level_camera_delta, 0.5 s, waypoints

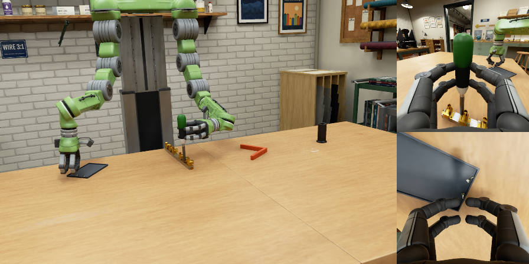R -518 463 1259, -10 99 -1, 12 0 -99, 8, tips 18 -12 130, 18 12 131, -18 12 130, -18 -12 131. L -75 342 1340, -72 -1 -69, -69 1 72, 21, tips 19 18 145, 18 -19 145, -18 -19 145, -18 18 145. Base. Camera 1242, -1 25 97, 100 5 0

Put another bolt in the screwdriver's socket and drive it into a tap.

R500499500t500500501i500500500m500500500r500500500 L501506499500500500485t500470484i499543473m499543473r499456471 B500500500
